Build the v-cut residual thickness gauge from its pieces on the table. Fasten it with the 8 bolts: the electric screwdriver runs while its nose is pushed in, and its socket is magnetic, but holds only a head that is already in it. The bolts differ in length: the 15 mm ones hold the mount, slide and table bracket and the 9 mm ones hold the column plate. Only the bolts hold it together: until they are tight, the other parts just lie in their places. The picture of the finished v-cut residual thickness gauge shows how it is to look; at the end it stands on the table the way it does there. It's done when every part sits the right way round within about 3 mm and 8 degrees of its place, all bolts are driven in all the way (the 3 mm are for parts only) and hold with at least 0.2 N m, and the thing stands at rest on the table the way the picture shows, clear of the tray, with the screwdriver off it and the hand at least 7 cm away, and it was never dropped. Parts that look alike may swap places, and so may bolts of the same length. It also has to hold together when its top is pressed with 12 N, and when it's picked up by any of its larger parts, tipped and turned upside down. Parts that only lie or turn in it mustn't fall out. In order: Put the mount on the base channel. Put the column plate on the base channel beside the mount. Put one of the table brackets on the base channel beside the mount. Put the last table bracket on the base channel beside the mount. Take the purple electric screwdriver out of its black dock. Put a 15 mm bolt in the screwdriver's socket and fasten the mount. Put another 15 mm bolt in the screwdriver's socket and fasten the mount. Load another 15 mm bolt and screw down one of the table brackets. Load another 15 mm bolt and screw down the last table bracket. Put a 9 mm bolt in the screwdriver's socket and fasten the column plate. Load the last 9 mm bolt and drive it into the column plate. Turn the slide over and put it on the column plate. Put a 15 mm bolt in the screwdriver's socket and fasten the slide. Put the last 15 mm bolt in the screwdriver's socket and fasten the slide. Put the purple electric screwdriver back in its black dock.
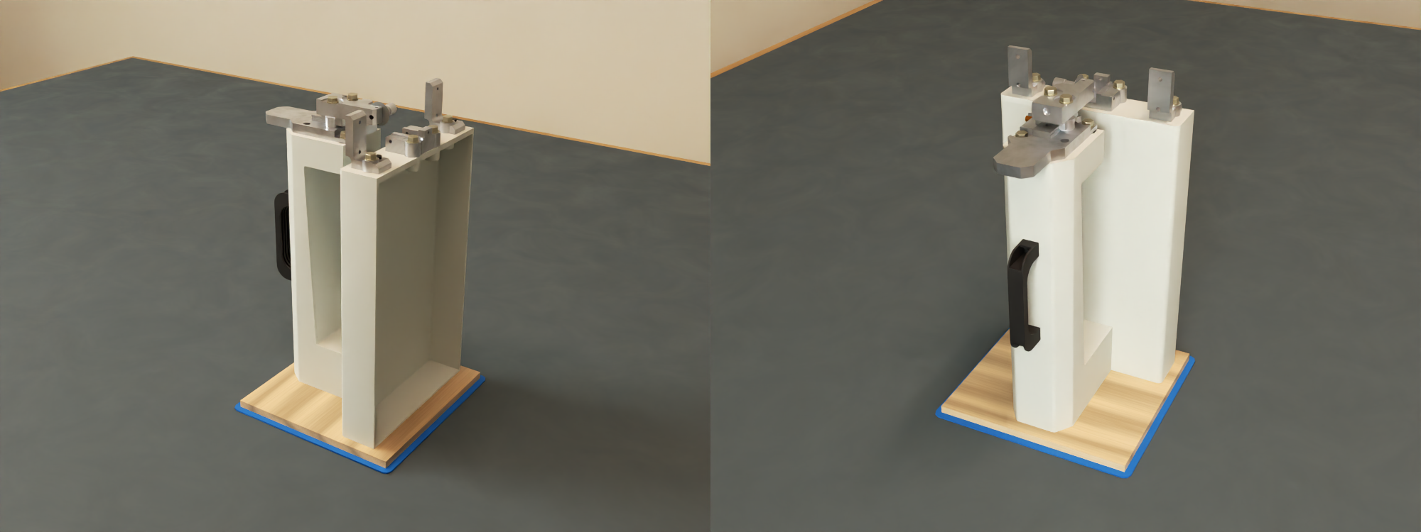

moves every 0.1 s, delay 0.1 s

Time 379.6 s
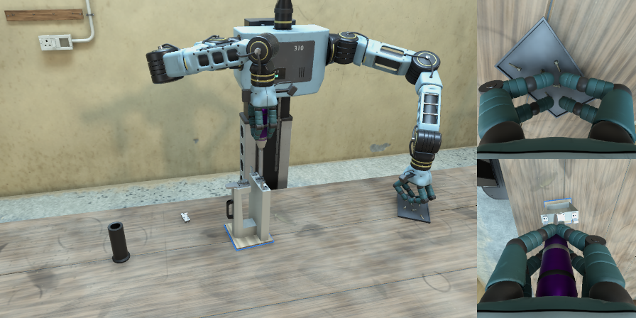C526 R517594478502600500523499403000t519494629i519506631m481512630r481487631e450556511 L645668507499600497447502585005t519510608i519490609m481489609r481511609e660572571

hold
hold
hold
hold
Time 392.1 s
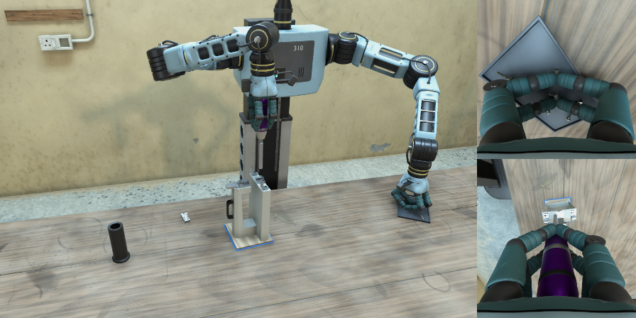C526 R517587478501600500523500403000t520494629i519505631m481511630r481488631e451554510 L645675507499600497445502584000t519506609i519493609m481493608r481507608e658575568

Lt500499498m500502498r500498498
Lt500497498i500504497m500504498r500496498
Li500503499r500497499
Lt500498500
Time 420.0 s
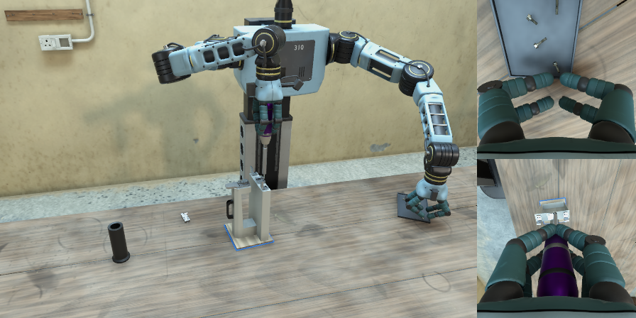C526 R519588473500600499523499403000t519494629i519505631m481511630r481489631e455555508 L647668486500600503595501470006t519511609i519489609m481489609r481511609e648576553

hold
hold
hold
hold
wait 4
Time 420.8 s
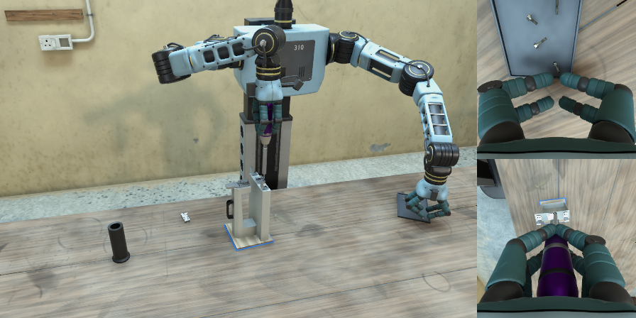C526 R519588473500600499523499403000t519494629i519505631m481511630r481489631e455555508 L647668486500600503595501470006t519511609i519489609m481489609r481511609e648576553

hold
hold
hold
hold
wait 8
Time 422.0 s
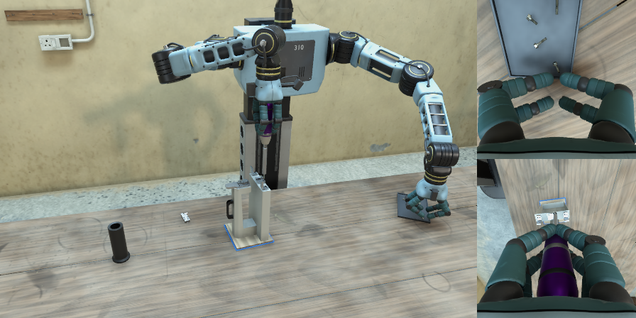C526 R519588473500600499523499403000t519494629i519505631m481511630r481489631e455555508 L647668486500600503595501470006t519511609i519489609m481489609r481511609e648576553

hold
hold
hold
hold
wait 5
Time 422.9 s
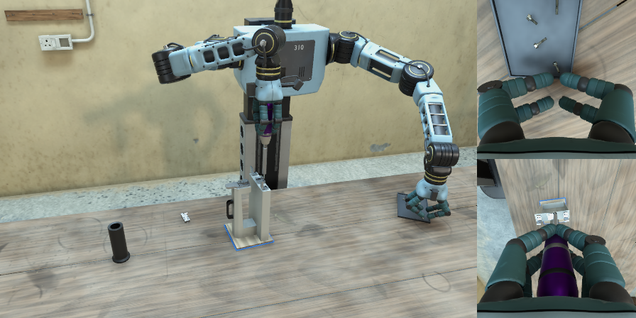C526 R519588473500600499523499403000t519494629i519505631m481511630r481489631e455555508 L647668486500600503595501470006t519511609i519489609m481489609r481511609e648576553

hold
hold
hold
hold
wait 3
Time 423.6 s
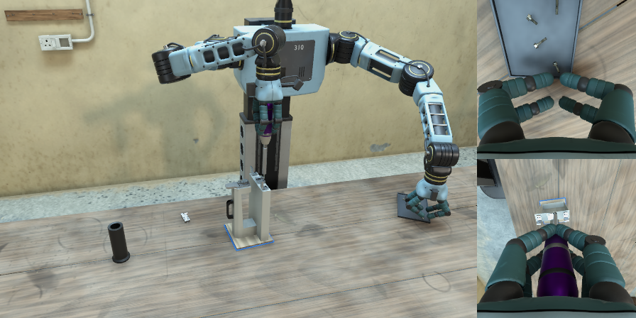C526 R519588473500600499523499403000t519494629i519505631m481511630r481489631e455555508 L647668486500600503595501470006t519511609i519489609m481489609r481511609e648576553

hold
hold
hold
hold
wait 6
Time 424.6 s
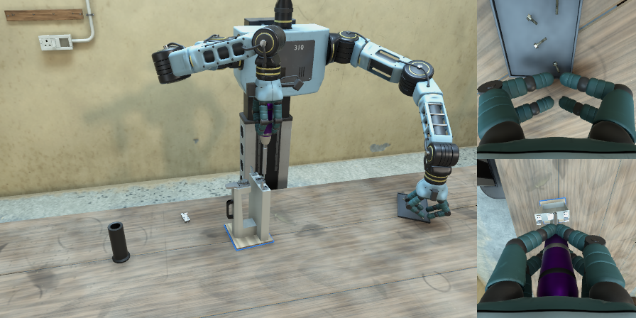C526 R519588473500600499523499403000t519494629i519505631m481511630r481489631e455555508 L647668486500600503595501470006t519511609i519489609m481489609r481511609e648576553

hold
hold
hold
hold
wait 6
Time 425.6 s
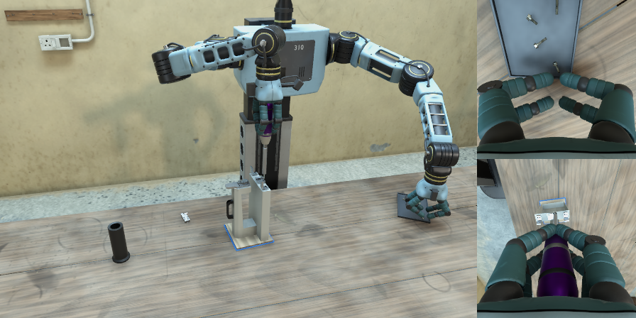C526 R519588473500600499523499403000t519494629i519505631m481511630r481489631e455555508 L647668486500600503595501470006t519511609i519489609m481489609r481511609e648576553

hold
hold
hold
hold
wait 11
